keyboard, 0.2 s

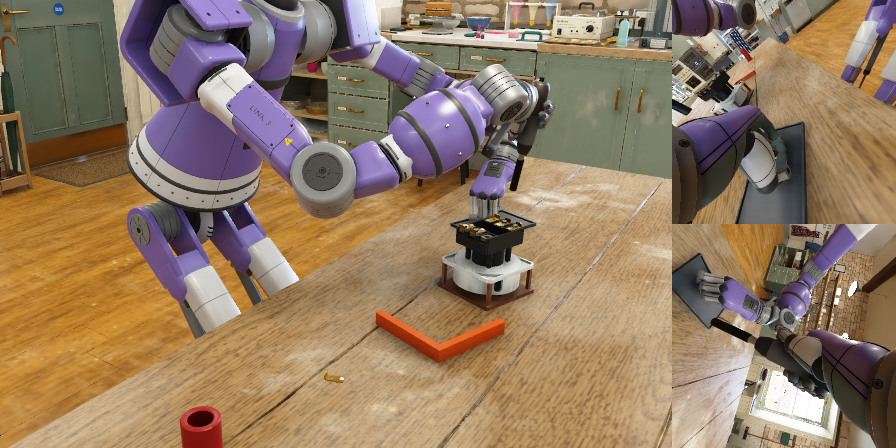R 385 260 1155, 89 39 23, -22 -8 97, 0, tips 64 97 79, 21 34 79, 6 30 68, -11 29 66. L 297 496 1283, -1 100 -2, 53 2 85, 0, tips 16 -41 105, 19 -53 107, 7 -45 63, -11 -43 56. Base. Camera 1254, 0 36 93, 100 0 0

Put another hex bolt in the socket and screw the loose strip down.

L> r6 index 0 1 1
